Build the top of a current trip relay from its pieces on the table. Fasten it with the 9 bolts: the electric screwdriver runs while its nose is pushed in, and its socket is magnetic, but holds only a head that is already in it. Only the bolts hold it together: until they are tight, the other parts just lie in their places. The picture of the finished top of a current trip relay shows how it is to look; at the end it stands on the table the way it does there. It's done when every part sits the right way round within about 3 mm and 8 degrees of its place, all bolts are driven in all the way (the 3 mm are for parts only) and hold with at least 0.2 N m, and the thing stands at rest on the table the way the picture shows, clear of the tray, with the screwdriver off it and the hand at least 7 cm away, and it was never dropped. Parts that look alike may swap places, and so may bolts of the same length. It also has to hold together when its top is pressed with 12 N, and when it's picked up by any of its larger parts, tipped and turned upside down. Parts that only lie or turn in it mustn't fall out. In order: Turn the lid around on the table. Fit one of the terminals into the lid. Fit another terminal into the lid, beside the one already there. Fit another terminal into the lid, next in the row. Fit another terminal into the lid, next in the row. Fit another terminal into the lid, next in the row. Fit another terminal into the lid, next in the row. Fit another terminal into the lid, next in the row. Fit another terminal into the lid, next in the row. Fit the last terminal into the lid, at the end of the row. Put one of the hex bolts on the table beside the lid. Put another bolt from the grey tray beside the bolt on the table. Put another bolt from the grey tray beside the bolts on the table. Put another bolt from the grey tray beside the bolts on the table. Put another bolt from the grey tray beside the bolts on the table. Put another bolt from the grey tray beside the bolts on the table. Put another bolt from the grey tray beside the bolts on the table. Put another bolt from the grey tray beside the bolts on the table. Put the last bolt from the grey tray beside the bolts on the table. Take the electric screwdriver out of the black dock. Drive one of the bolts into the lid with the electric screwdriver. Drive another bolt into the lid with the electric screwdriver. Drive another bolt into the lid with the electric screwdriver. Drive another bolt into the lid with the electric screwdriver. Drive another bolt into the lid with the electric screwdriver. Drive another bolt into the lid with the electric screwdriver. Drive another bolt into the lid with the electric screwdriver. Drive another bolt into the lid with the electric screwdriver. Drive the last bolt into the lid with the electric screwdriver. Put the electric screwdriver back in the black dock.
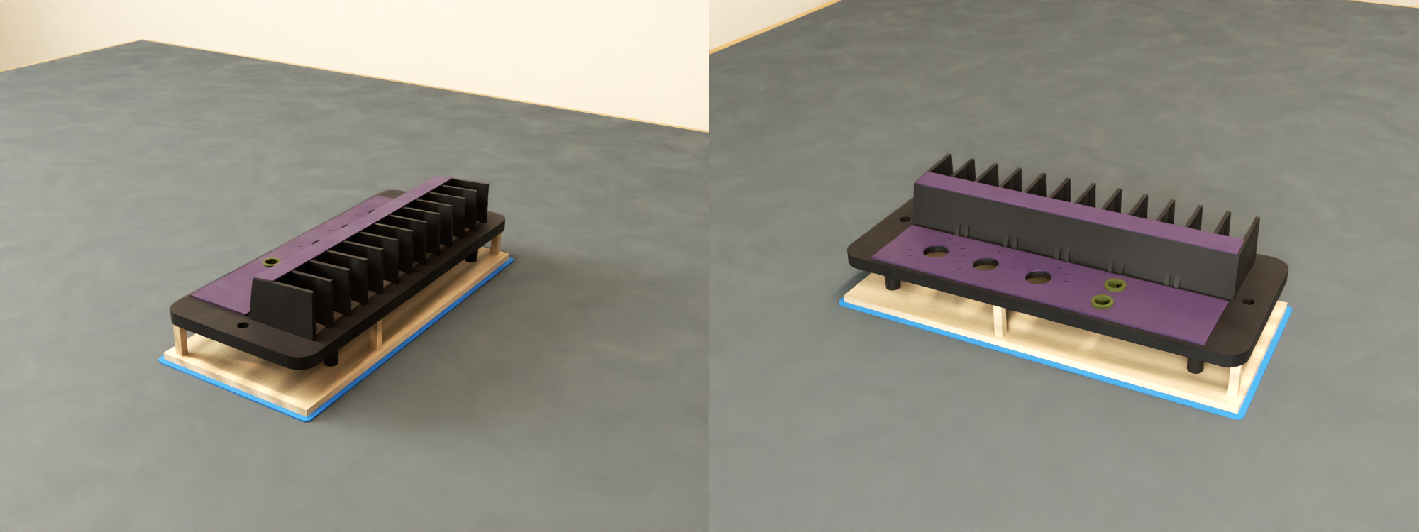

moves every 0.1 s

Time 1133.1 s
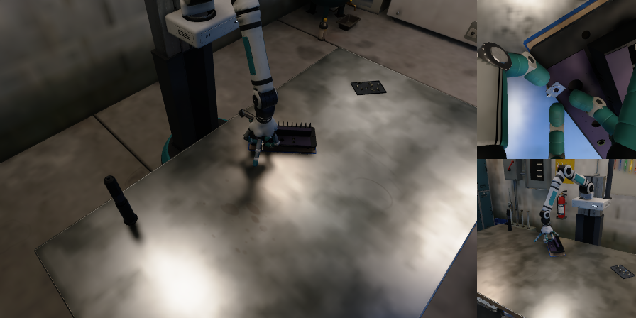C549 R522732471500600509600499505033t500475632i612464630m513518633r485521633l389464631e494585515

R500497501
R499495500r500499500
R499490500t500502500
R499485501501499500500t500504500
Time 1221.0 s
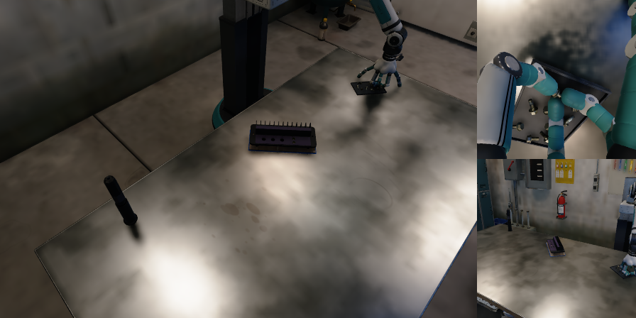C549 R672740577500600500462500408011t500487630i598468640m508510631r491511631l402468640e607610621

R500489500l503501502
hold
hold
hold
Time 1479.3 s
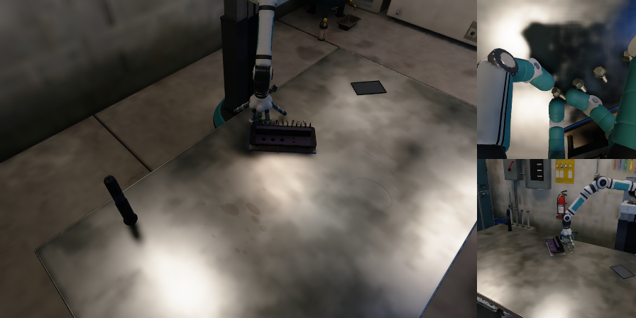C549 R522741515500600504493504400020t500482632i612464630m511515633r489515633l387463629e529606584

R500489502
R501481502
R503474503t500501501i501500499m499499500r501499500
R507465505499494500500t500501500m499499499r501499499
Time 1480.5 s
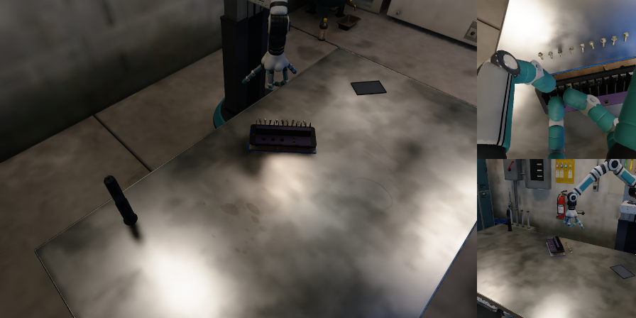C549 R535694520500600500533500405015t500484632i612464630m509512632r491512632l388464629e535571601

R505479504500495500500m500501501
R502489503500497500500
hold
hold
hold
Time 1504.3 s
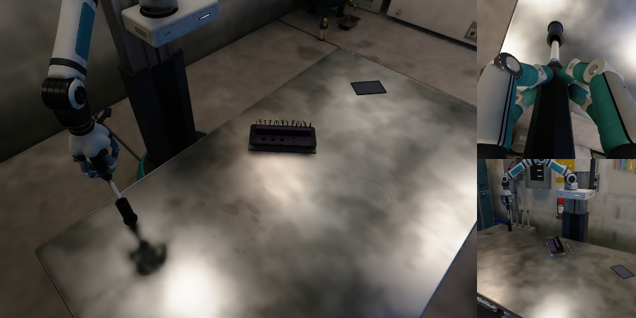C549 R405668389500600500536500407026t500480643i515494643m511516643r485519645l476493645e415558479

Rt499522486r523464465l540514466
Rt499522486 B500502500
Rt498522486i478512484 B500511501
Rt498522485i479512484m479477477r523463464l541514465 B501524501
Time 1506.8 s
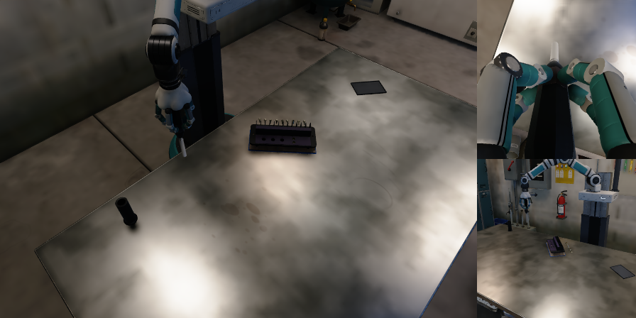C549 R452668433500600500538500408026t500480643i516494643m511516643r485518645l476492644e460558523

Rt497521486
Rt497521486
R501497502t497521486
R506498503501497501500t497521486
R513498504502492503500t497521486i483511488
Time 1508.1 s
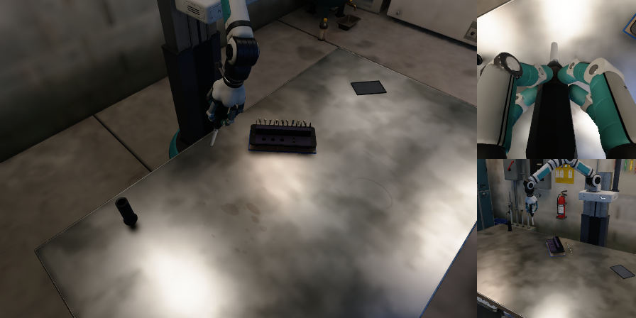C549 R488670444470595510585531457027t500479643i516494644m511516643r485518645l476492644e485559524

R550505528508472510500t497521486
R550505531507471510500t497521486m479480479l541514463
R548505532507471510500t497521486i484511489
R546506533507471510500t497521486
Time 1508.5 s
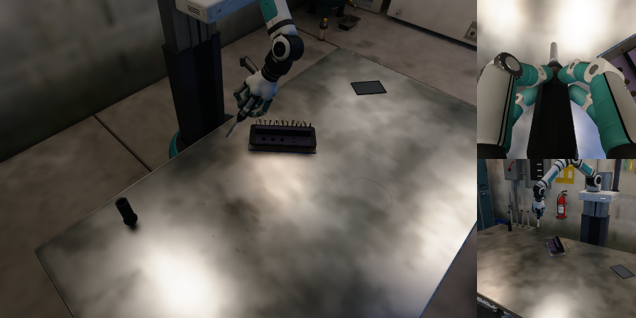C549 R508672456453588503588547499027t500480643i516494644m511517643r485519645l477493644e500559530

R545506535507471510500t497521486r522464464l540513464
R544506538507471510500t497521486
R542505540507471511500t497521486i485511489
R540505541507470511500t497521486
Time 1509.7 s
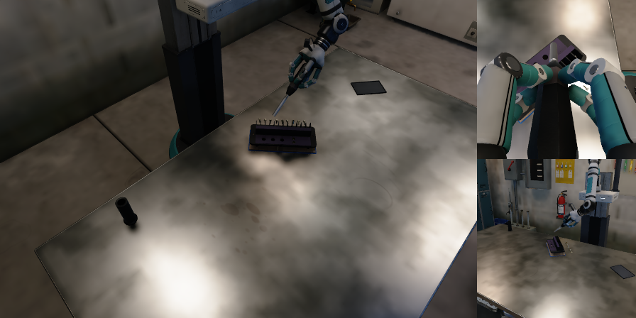C549 R554681505445563446491560580027t500480643i516495644m511517643r485518645l477492644e535559565

R517512537504471512500t497521487
R514516536504471513500t497521486i485510490l539514465
R510520535503471513500t497521486
R507524533502470513500t497521486l539515465
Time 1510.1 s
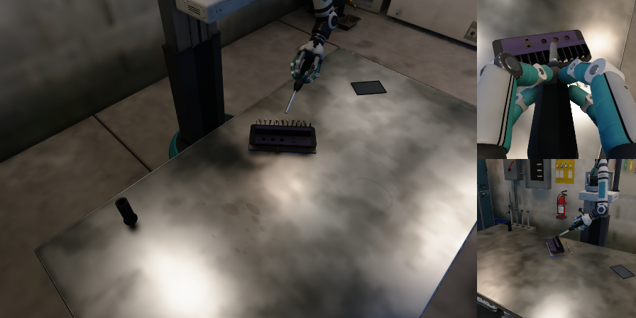C549 R561688520461557428447550568027t500480643i516495644m510517643r485518645l477492644e541562577

R503525530502470513500t497521486
R501525528502471513500t497521486
R501523524501474512500t497521486
R501520520501477510500t497521486
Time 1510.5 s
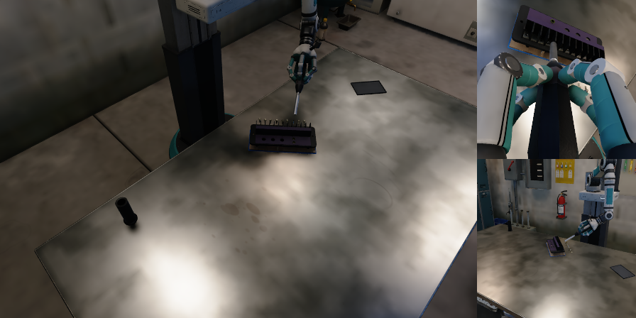C549 R564699532483553417415535539027t500480643i516495644m510518643r485518645l477492644e547568587

R500514513501482508500t497521486m480479479
R499508507500488505500t497521486r522464463
R499503503500494502500t497521486i485509490
R499500501t497521486
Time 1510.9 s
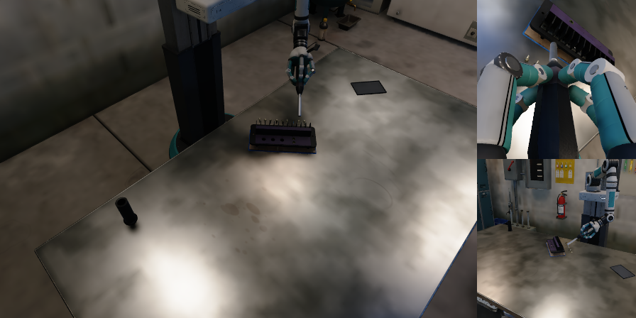C549 R564704536495552415406528522027t500480643i516495644m510518643r485518645l477492644e549571591

Rt497521487m480479480
Rt497521487
Rt497521487
Rt497521486l539515465
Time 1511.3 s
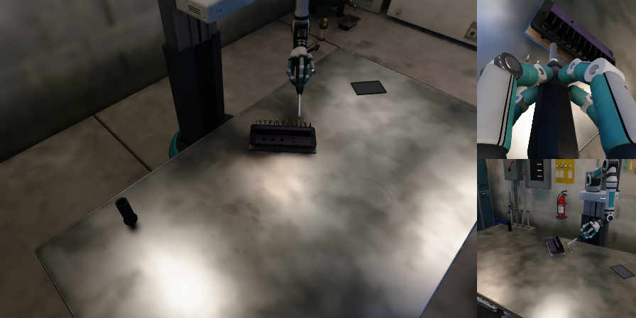C549 R564704536495552415406528522027t500480643i516494644m510517643r485518645l477493644e548571590

Rt497521487
Rt497521487
Rt497521487
Rt497521487
Rt497521487
Rt497521487i486510491
Rt497521487r521463464
Rt497521487
Rt497521486
Rt497521486r520463463
Rt497521486
Rt497521486
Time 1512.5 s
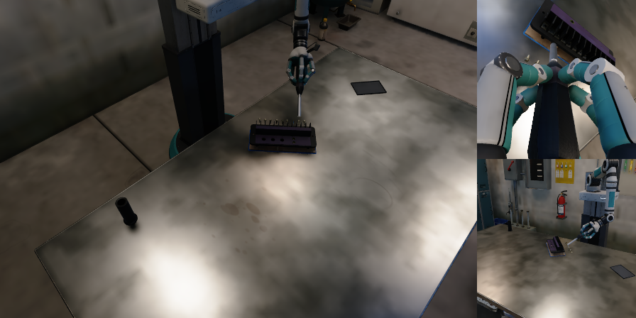C549 R564704536495552415406528522027t500479643i516494644m510517643r485518644l477493644e548571590

Rt497521486
Rt497521486
Rt497521486
Rt497521486
Rt497521486
Rt497521486m481479480
Rt497521486l539516465
Rt497521486
Rt497521486
Rt497521486m480479480
Rt497521486
Rt497521486
R500502505499500500500t497521486i486511490l539515465
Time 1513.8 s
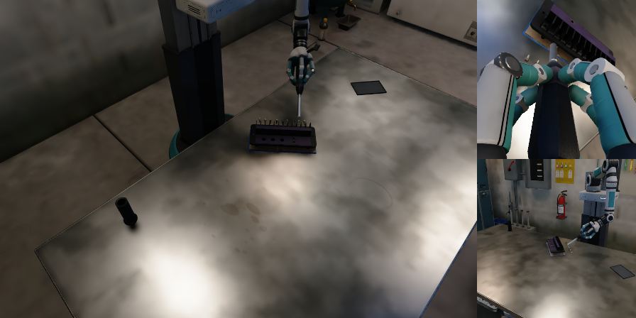C549 R564704536495552415406528522027t500479643i516494644m510517643r486518644l477493644e548571590

R501506512497499501500t497521486r520462463
R505514523493498501500t497521486
R509522533490498500500t497521486
R511529540488497500500t497521486
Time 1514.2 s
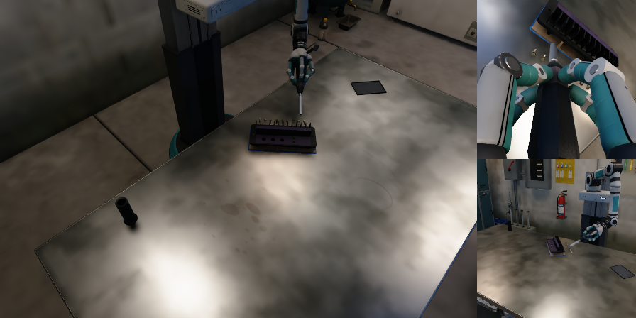C549 R567710544497544410406529518027t500479643i516494644m510517643r485518644l477493644e553582600

R512533542487497501500t497521487
R509532534488497501500t497521487i486511491
R505527523491498501500t497521486
R502519510495498500500t497521486
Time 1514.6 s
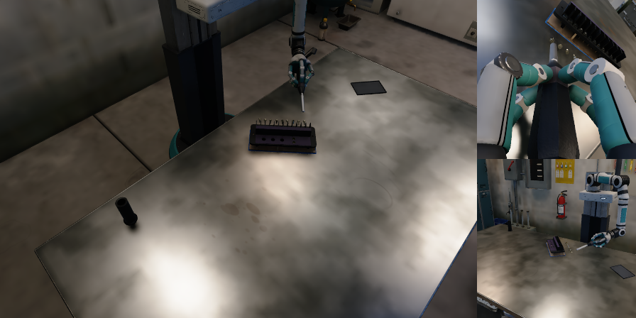C549 R571722558500529404405530509027t500479643i516494644m510517643r485518644l477493644e554605615

R500513500498499500500t497521486
R499506496t497521486m481479481
R498502496t497521486
Rt497521486r519462463
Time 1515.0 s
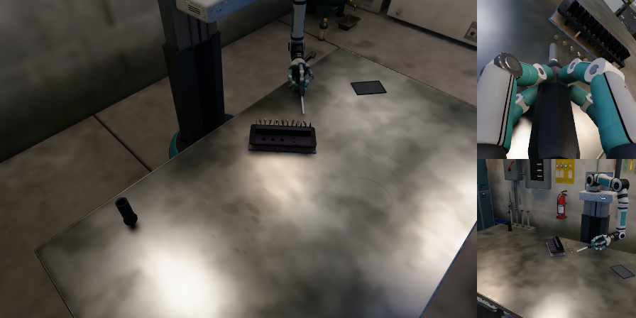C549 R571727558500526403405530508027t500479643i517494644m510517643r486518644l477493644e554611615

Rt497521486
Rt497521486
Rt497521486
Rt497521486
Rt497521486
Rt497521486
Rt497521486i486511490
Rt497521486
Rt497521486
Rt497521486
Rt497521486
Rt497521486
Rt497521486
Rt497521486
Rt497521486l539516465
Rt497521486
Rt497521486
Rt497521486
Rt497521486
Rt497521486
Rt497521486
Rt497521486
Rt497521486
Rt497521486
Rt497521486
Rt497521486
Rt497521486
Rt497521486
Rt497521486
Rt497521486
Rt497521486
Rt497521486
Rt497521486
Rt497521486m482479481
Rt497521486
R499499499t497521486
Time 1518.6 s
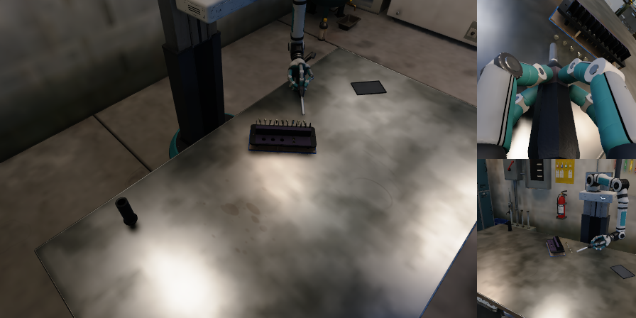C549 R571727558500526403405530508027t500480643i517494644m510517643r485518644l477493644e554610615

R499500499t497521486
R498501499t497521486
Rt497521486
Rt497521486
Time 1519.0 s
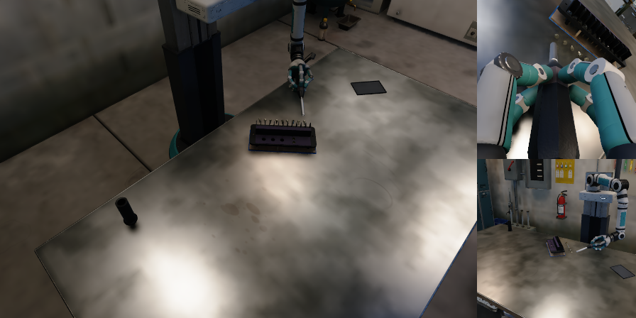C549 R571728558500526403405530508027t500480643i516494644m510517643r485518644l477493644e554611615

Rt497521486
Rt497521486
Rt497521486
Rt497521486
Rt497521486
Rt497521486
Rt497521486
Rt497521486
Rt497521486
Rt497521486
Rt497521486
Rt497521486
Rt497521486
Rt497521486
Rt497521486
Rt497521486
Rt497521486
Rt497521486
Rt497521486
Rt497521486
Rt497521486
Rt497521486
Rt497521486
Rt497521486
Rt497521486
Rt497521486
Rt497521486
Rt497521486
Rt497521486i486511491r518461463
Rt497521486
Rt497521486
Rt497521486
Rt497521486
R498498497500499500500t497521486
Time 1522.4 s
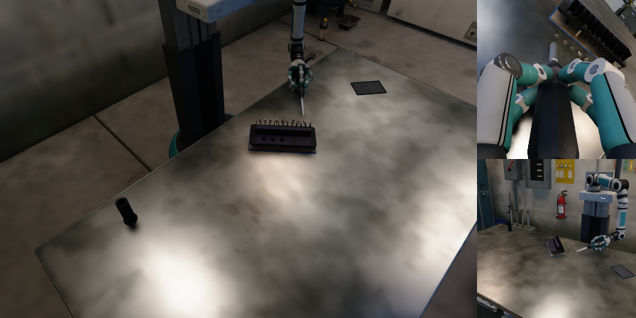C549 R571728558500526403405530508027t500480643i517494644m510517643r485518644l477493644e554611615

R496496493t497521486
R494495489500498500500t497521486
R494494487500497500500t497521486
R495495487t497521486
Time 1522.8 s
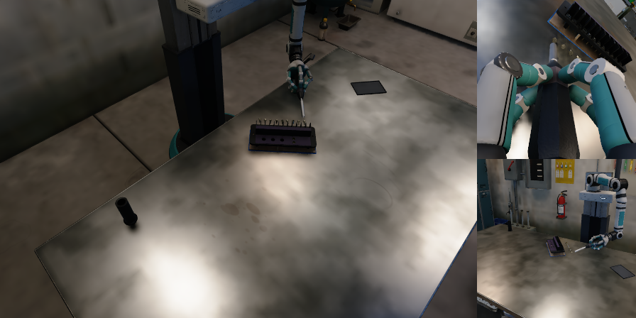C549 R570727554503526403405530505027t500480643i517494644m510517643r485518644l477493644e555609612

R497497487t497521486
R498499488t497521486
R499499488t497521486
R499498488t497521486
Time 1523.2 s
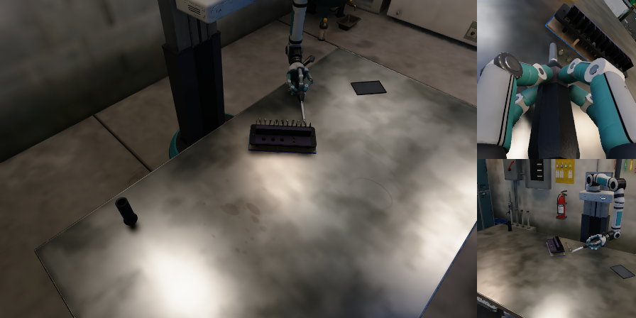C549 R569727548504526404405529504027t500479643i517494644m510517643r485518644l477493644e555609607

R499498488t497521486
R499498488t497521486
R499499488t497521486
R499499488t497521486
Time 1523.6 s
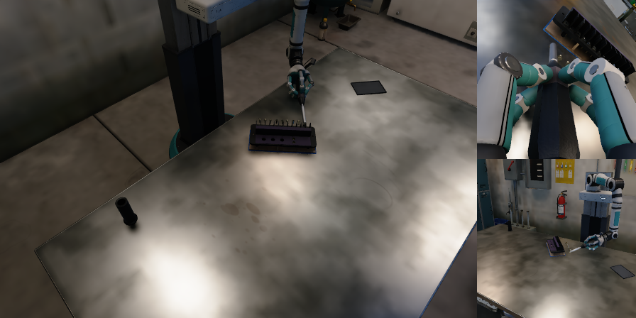C549 R569726543504526404405529504027t500479643i517494644m510517643r485518644l477493644e556609602

R499499488t497521486
R500499488t497521486m482479482
R500498489t497521486
R500498490t497521486
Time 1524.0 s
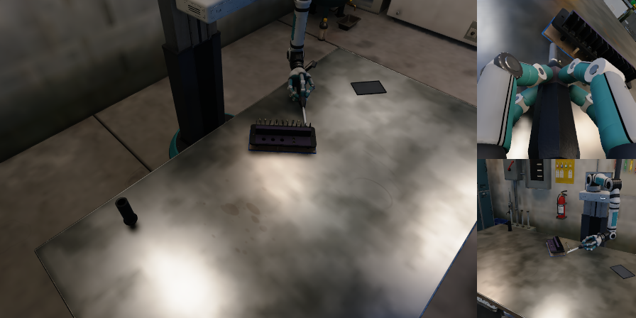C549 R570727538504526404405529504027t500479643i517494644m510517644r485518644l477493644e556609598

R499498491t497521486
R499499494t497521486
R499498498t497521486
R499495500502499500500t497521486
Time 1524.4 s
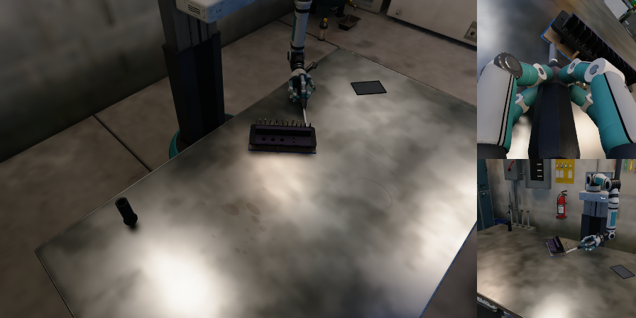C549 R570726535504526404405529504027t500479643i517494644m510517644r485518644l477493644e556609596

R498492502505499500500t497521486i485510490
R498484503510500500500t497521486
R498477502516501500500t497521486
R499476500516501500500t497521486
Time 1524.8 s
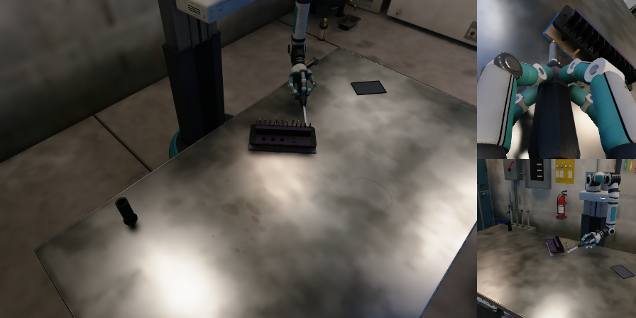C549 R570723536504536407404528507027t500479643i517494644m510517644r485518644l477493644e555595594

R498481500513500500500t497521486
R499489500508500500500t497521486
Rt497521486
R499498500t497521486
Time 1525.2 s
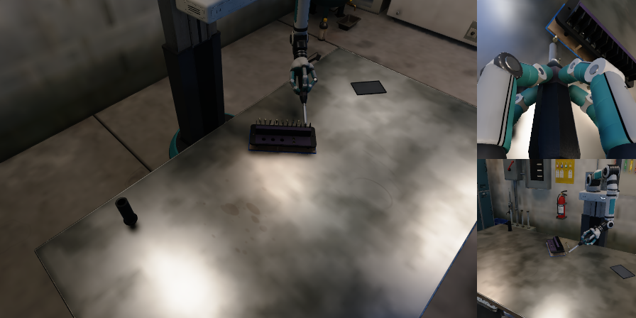C549 R570717536504551414404526512027t500479643i517494644m510517644r485518644l477493644e553584591

Rt497521486
R498498500500500500500t497521486
Rt497521486
Rt497521486
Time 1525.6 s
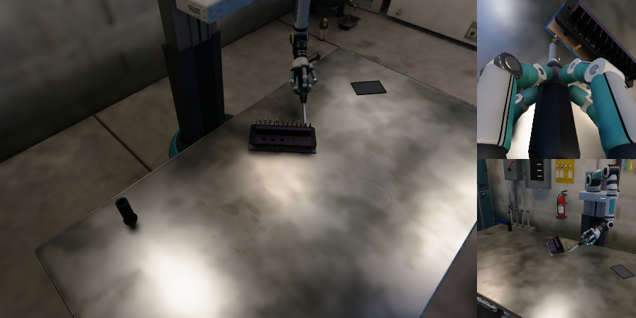C549 R570717536503551414404526512027t500479643i517494644m510517644r485518644l477493644e553584591

Rt497521486
Rt497521486
Rt497521486
Rt497521486
Rt497521486
Rt497521486
Rt497521486
Rt497521486
Rt497521486
Rt497521486
Rt497521486
Rt497521486
Rt497521486
Rt497521486
Rt497521486
Rt497521486m483479482
Rt497521486
Rt497522486
Rt497522486
Rt497521486
Rt497521486
Rt497522486
Rt497522486
Rt497522486
Rt497522486
Rt497522486
Rt497522486
Rt497522486
Rt497522486
Rt497522486
Rt497522486
Rt497522486
Rt497522486
Rt497522486
R500498497t497522486
R501498494501501500500t497522486i484510489
R501497491t497522486
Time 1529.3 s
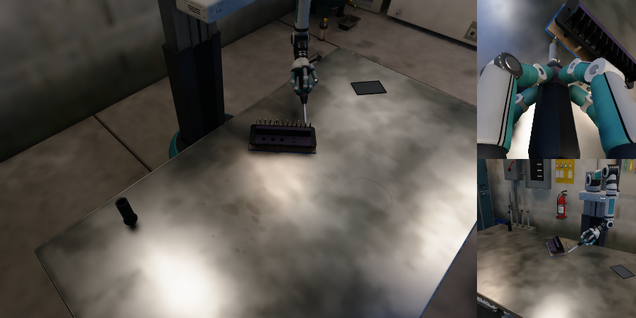C549 R570717535503552414404526513027t500479643i517494644m510517644r485518644l477493644e553584590

R501497491501501500500t497522486
R500498492t497522486
R499498494500501500500t497522486
R498498496t497522486
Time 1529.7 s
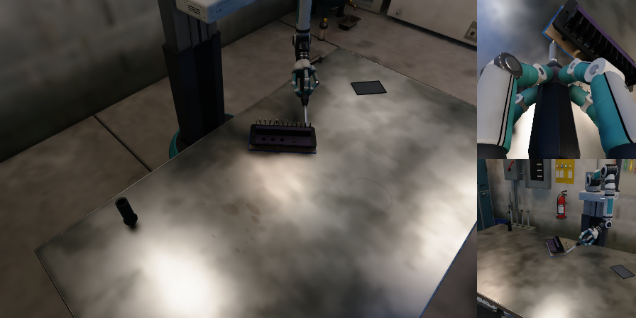C549 R571717531502552415404526514027t500480643i517494644m510517644r485518644l477493644e552583587

R499498498t497522486
R499498499t497522486
Rt497522486
Rt497522486
R499499500t497522486
Rt497522486
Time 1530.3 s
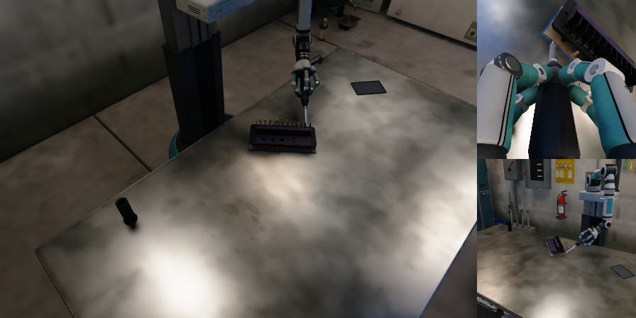C549 R571717531501552415404526514027t500480643i517494644m510517644r485518644l477493644e552583586

Rt497522486
Rt497522486
R499499500t497522486
R499500499t497522486
R499500499t497522486
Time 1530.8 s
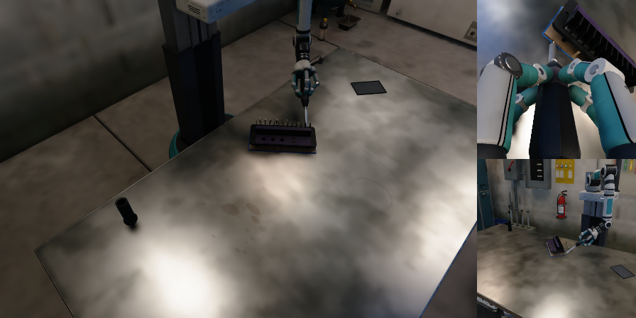C549 R571717531501552415404526514027t500480643i517494644m510517644r485518644l477493644e552584586

R499500499t497522486l538516466
Rt497522486
Rt497522486
R498499499t497522485
Rt497522485
R498499498t497522485
Rt497522486m484478482
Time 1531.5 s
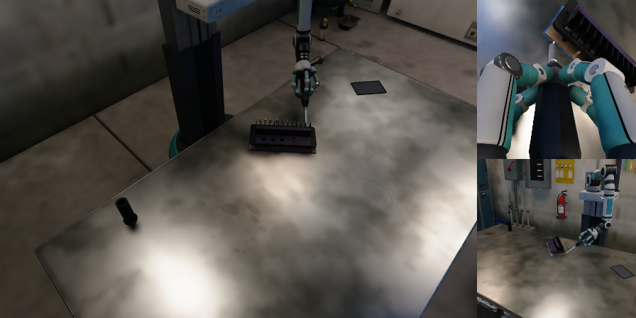C549 R571717530502552415404526514027t500480643i517494644m510517643r485518644l477493644e553584586

Rt497522486
Rt497522486
Rt497522485m483479482
Rt497522485
Rt497522485
Rt497522486
Rt497522486
Rt497522486
Rt497522485
Rt497522485
Rt497522485
Rt497522485
R498500499t497522485
R497500500t497522485
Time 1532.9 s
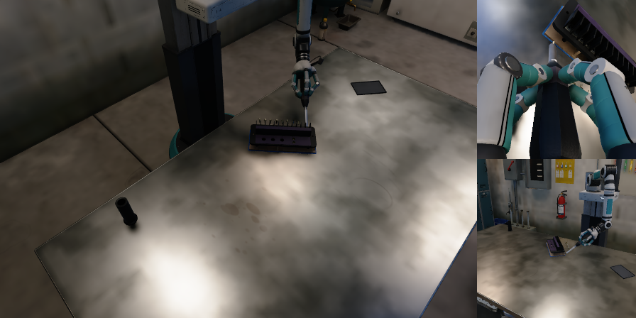C549 R571717530502552415404526514026t500480643i517494644m510517644r485518644l477493644e552584586

R497501500t497522485
R498501500t497522485
R499501500t497522486
R498502499t497522486
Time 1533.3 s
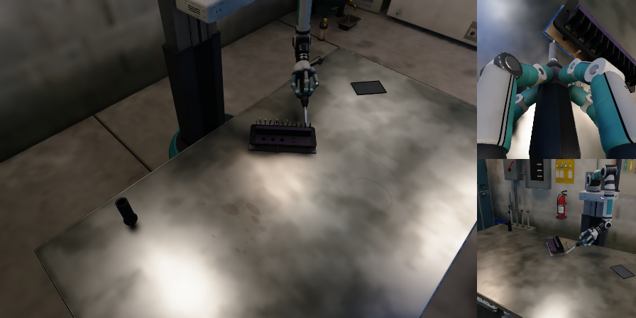C549 R571718531502552415404526514026t500480643i517494644m510517643r485518644l477493644e553585586

Rt497522486
R498501499t497522486
R499501499499500500500t497522486
R498503500497500500500t497522486
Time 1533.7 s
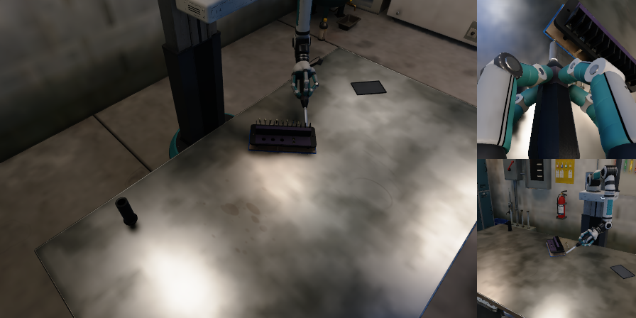C549 R571719531502551414404526514026t500480643i517494644m510517643r485518644l477493644e553586587

R498505500495500500500t497522486
R498505499495500500500t497522486
R498503497497500500500t497522486
R498500496t497522486
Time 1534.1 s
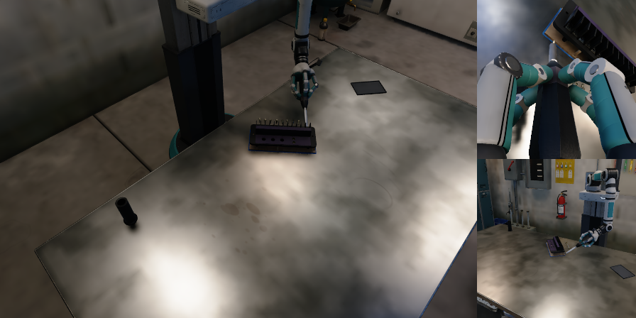C549 R571720532502546411404526512026t500480643i517494644m510517643r485518644l477493644e554591588

R498497496t497522486l538515467
R498496496t497522486
R498497496t497522486
R498497495t497522486i483510489
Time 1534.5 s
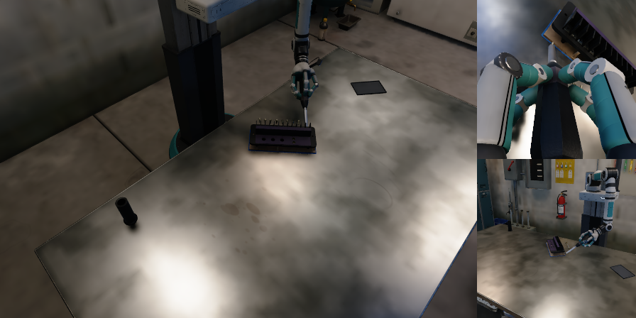C549 R571719531502546411404527512026t500480643i517494644m510517644r485518644l477493643e554589588

R498496495t497522485
R499496496t497522485
R499496496t497522485i483511488
R499497496t497522486
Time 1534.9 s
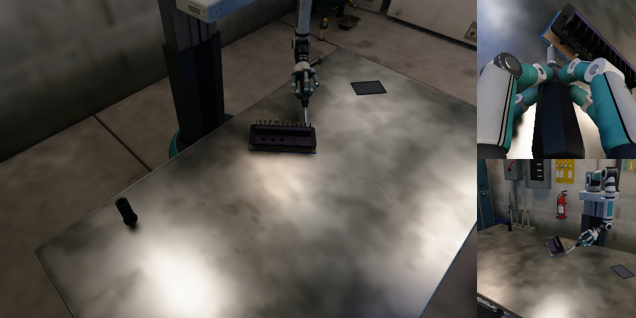C549 R571718530502547412404526512026t500479643i517494644m511517644r486518644l477493643e554588587

R499498496t497522485r518462464
R498498496t497522485
R498499498t497522485l538515468
R499500500t497522485
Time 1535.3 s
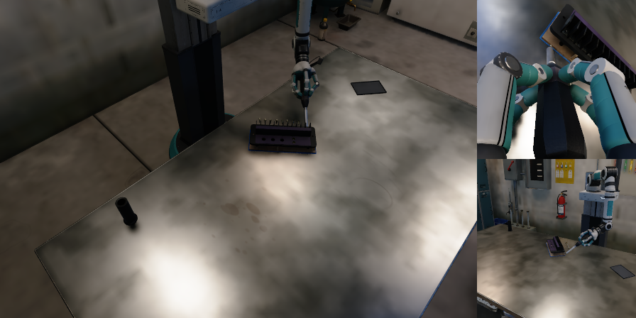C549 R571718530502547412404526512026t500479643i517494644m511517644r486518644l477493643e553587587

R499500503t497522485i482511487
R498499505t497522485
R497496508500500500500t497523485
R498493511503500500500t497522485
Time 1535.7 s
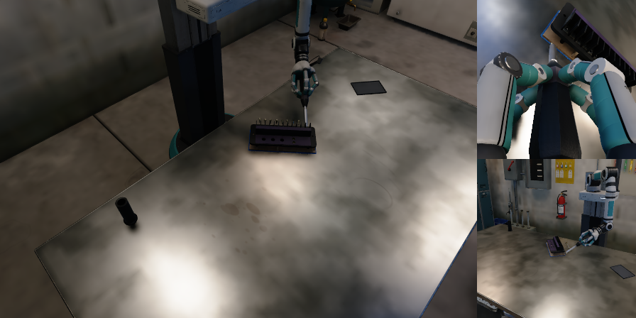C549 R571718532502547412404526512026t500479643i517494644m511517643r486518644l477493643e554587589

R499493512t497522485
R499495510502501500500t497522485
R498497508502501500500t497523485r517462464
R499498506t497523485
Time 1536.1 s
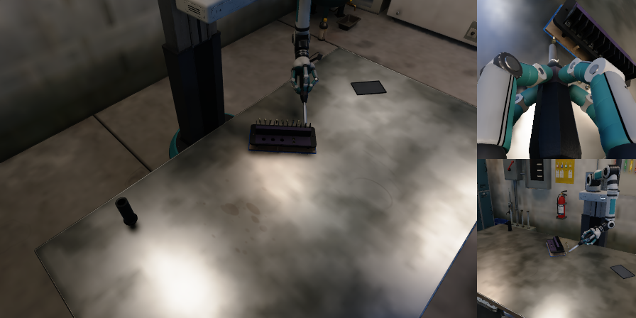C549 R571716537501550414404526514026t500479643i517494644m511517643r486518644l477493643e553584592

R499498504t497523485
R499498502t497522485
Rt497523485
Rt497523485
Rt497523485
Rt497523485r517462465
Rt497523485
Rt497523485
Rt497523485
Rt497523485
Rt497523485
Rt497523485
Rt497523485
Rt497523485
Rt497523485
Rt497523485
Rt497523485
Rt497523485
Rt497523485
Rt497523485l538514468
Rt497523485i482511487
Rt497523485
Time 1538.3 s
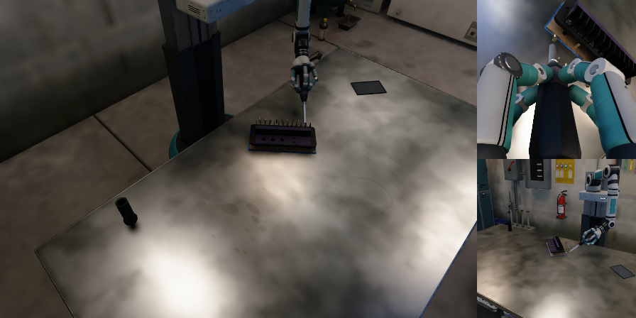C549 R571716538501551414404525514026t500479643i517494644m510517643r486518644l477493643e553584592

Rt497523485m484479482
Rt497523485
Rt497523485
Rt497523485
Rt497523484
Rt497523484
Rt497523484
Rt497523484l538515468
Rt497523484
Rt497523484
Rt497523484
Rt497523484
Rt497523484
Rt497523484
Rt497523484
Rt497523484
Rt497523484i481511486
Rt497523484
Rt497523484
Rt497523484
Rt497523484
Rt497523484
R497498498500498500500t497523484
